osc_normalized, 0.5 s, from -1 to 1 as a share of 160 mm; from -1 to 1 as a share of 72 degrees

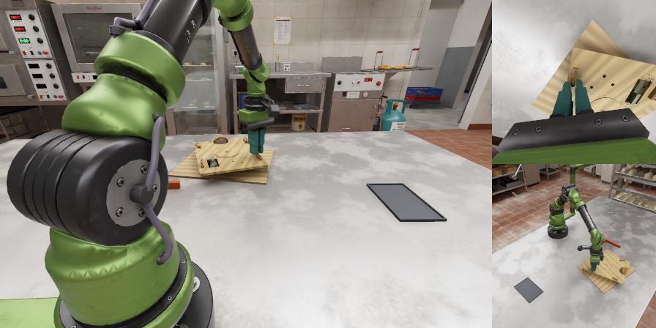R 470 -172 60, 0 -1 -100, -58 81 0, 11. Camera -174 -122 314, 90 -2 -43, -3 -100 -1

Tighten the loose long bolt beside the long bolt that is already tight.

[-0.016, 0.008, -0.004, 0.001, 0.000, 0.570, 0.76]
